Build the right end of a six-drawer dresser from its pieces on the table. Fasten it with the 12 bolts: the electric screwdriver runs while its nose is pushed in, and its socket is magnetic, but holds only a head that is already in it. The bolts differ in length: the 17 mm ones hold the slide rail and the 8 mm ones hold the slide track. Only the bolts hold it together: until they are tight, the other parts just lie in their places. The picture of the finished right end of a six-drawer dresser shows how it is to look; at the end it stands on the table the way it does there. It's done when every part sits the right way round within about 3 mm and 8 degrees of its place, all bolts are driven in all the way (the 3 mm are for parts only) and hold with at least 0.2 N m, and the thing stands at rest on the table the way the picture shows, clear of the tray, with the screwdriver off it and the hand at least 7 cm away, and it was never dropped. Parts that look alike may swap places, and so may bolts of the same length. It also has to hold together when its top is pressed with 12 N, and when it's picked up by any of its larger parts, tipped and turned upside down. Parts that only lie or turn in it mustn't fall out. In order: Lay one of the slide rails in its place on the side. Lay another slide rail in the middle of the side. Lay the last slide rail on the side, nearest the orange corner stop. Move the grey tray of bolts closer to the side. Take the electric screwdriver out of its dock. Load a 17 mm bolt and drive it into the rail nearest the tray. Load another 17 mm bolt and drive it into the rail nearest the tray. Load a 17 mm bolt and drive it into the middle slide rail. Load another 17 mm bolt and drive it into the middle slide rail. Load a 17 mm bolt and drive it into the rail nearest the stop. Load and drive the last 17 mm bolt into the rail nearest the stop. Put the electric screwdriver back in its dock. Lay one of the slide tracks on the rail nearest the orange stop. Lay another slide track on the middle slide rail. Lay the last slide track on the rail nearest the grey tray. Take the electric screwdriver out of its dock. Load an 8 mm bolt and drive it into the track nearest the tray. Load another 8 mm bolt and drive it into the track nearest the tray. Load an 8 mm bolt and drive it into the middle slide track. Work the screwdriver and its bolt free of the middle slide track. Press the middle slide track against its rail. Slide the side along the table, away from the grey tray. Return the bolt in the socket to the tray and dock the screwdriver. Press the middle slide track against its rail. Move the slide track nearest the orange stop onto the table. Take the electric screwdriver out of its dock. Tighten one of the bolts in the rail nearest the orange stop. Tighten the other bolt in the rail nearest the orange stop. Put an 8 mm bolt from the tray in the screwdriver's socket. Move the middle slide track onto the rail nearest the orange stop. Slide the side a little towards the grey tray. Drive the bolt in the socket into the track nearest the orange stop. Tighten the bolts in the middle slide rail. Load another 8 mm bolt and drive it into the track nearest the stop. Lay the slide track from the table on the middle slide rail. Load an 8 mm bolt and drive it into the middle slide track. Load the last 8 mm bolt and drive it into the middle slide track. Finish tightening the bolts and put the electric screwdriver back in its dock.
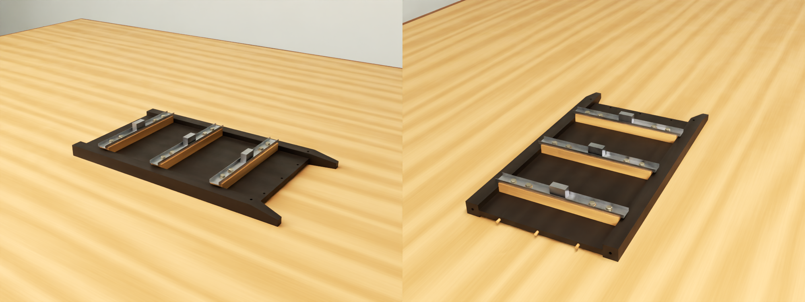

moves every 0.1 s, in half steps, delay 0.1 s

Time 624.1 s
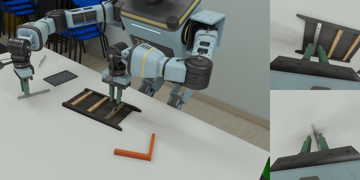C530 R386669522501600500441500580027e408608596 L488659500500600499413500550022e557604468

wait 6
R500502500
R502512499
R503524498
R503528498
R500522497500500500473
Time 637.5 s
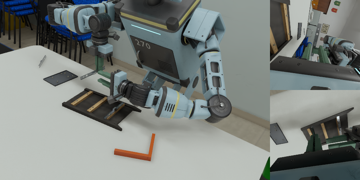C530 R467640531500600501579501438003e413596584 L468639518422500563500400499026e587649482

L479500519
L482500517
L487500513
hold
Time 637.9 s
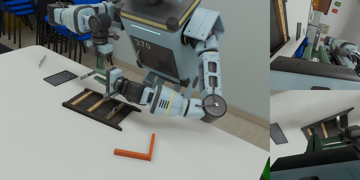C530 R467640531500600501579501438003e413596584 L463639522422501562499400499026e583649482

L498500501
hold
L500500500500500500474
hold
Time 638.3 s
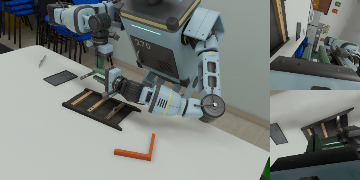C530 R467640531500600501579501438003e413596584 L463639523422501562498400499026e582649482

hold
hold
hold
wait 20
R500500500498500501516
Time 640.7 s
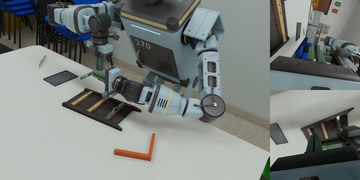C530 R467640531500600501579501438003e413596584 L463639523422501562498400499007e582649482

hold
hold
hold
R500498500
R497488502
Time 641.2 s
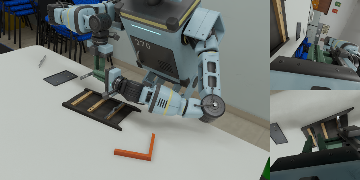C530 R467640531499600501579501438019e413596584 L463639523422501562498400499007e582649482

R495476504
R498460501
R502450499
R502454499
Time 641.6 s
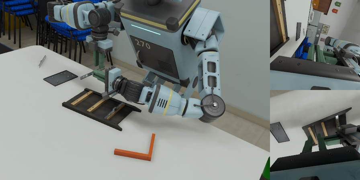C530 R467634531499600500579501438019e413593584 L462639523422501562498400499007e582649482

R501466502e501466504
R498482501
hold
hold
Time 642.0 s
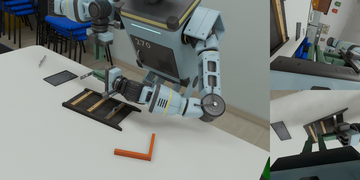C530 R467628531499600500579501438019e413587584 L463639523422501562499400499007e582649482

hold
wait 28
R498500501
R487502510
R471504521
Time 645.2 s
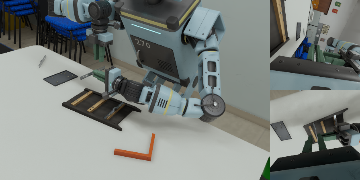C530 R466628531499600501579501438019e413587584 L463639523422501562498400499007e582649482

R455506533500486500500 L499504498494500489500
R451510541502466499500 L499512496486500476500
R459512538502452499500 L501518492476500463500e485410443
R471510528500448500500 L504524489468500454500
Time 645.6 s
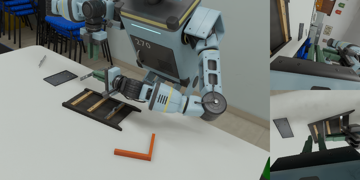C530 R458629538500600501585501448019e408590593 L462640523422510562490401504007e581643478

R477510523500444500500e488508533 L504526486464500445500e459388451
R479510522500440500500 L505528481459498438500
R477510523500438500500 L508530478455494434500
R477510523500436500500 L510528477452494433500
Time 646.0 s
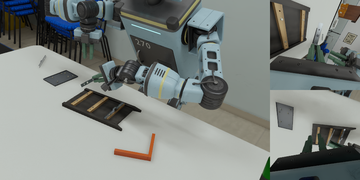C530 R453631543500600501599500487019e405592601 L463646520435554553454416529007e573620468

R479512525500436500500 L511526476452494433500
R480512526500436500500 L513522477453492435500e393412524
R480514526500436500500 L514522479454492439500
R479514525500434500500 L514528479458494444500
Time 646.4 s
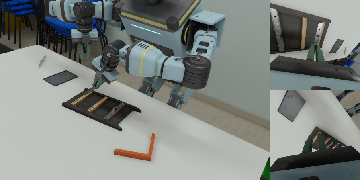C530 R448634548500600501594500534019e403596608 L466652514469592524421461547007e553601469

R477514523500436500500 L510530484469496458500
R476512524500436500500e494504538 L505524491485498478500
R476512524500436500500 L503518498495500494500
R477514523500436500500 L503516500
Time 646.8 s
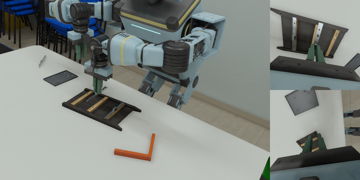C530 R443637554500600500568500574019e401598616 L468657510498600501413498549007e538594476

R476516524500436500500 L501516502
R474514526500436500500 L498516501500500497500
R476514524500436500500 L500514503
R476512522500434500500 L500514503499500498500
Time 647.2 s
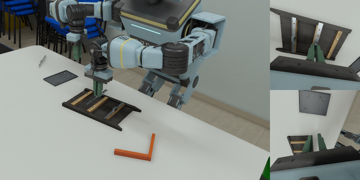C530 R438640559500600500526500597019e400601624 L468660510499600500413499549007e537596476

R477512523501434502500e500500536 L498514501
R479512525501436502500 L498512501
R479512525500436500500 L500510500
R476514524502436499500 L500512500
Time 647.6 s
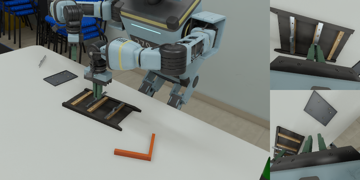C530 R433643564500600500478500598019e400601632 L468663511499600500413500549007e537597477

R476512524500436500500 L499510498
R477512523500436500500 L500510500
R479512522500436500500 L501510502
R479514522500438500500 L501510502
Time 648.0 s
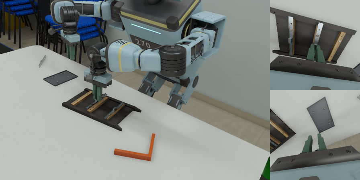C530 R428645569500600500436500577019e401603640 L468665511499600500413500549007e536599477

R480512523500446500500 L502508499
R483508521500458500500 L502506499
R488504514500470500500 L500504500
hold
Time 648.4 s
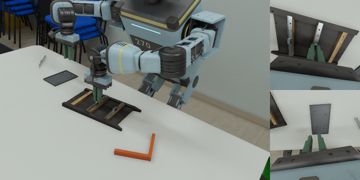C530 R424648574501600500411500546019e403603647 L468667511499600500413500549007e537600477

hold
hold
hold
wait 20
L500502500499500498506
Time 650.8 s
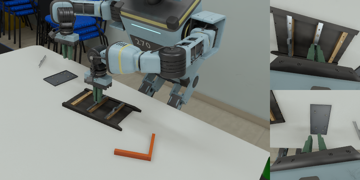C530 R423648575501600500408500540019e403603648 L468667511499600500413500549007e537600477

L500504500
L500506500
L499506498
L499504498
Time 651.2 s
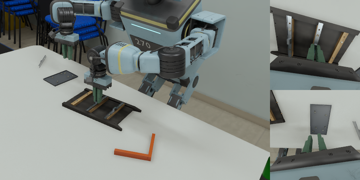C530 R423648575501600500408500540019e403603648 L468668511500600499413501549007e536600477

L500504500
hold
hold
R500502500
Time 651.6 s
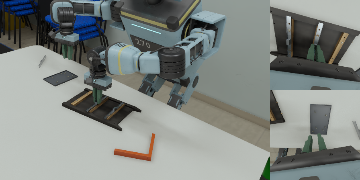C530 R423648575501600500408500540019e403603648 L468669511500600499413500549007e536600477

hold
hold
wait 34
L502502503
L504500505
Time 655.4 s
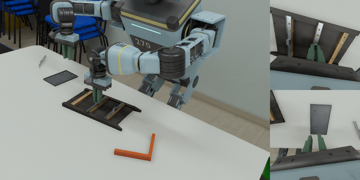C530 R423648575501600500408500540019e403603648 L468669511500600499413500549007e536600477

L504500505
hold
hold
L501500502
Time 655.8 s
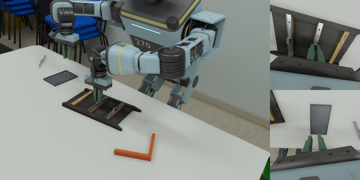C530 R423648575501600500408500540019e403603648 L469669511500600499413500549007e536600477

L500500503e498492501
L497502502
L497502502
L500504503500496500500
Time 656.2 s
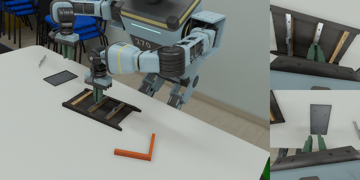C530 R423648575501600500408500540019e403603648 L468669512500600499413501549007e536599478

L503504500
L506504501501500502500
L501504502500504500500
L500504503500506500500
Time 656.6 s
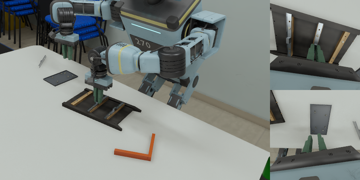C530 R423648575501600500408500540019e403603648 L469669512499600499412500548007e536600477

L501502502
hold
L500500500502498499500
L498500501502494499500
